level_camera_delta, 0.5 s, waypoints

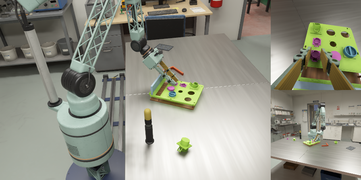R 182 879 1350, 64 70 -32, -45 1 -89, 34. Base. Camera 1708, -5 57 82, 100 9 0

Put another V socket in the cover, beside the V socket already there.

R500499500501499501515 B500500500
